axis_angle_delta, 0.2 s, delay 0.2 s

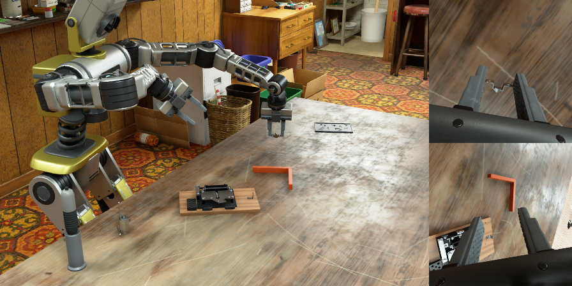R 376 42 242, 56 48 -68, 56 38 73, 45. L 540 438 50, -5 25 -97, 98 17 -1, 35. Base. Camera 986 -1554 853, -30 87 -38, 95 32 -2

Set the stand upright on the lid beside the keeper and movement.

right position: 0.0 0.0 0.0
left position: -1.3 -4.9 4.8; rotation: -0.48 0.44 -0.76 10.2; gripper: 0.0
base: 0.0 0.0 0.0
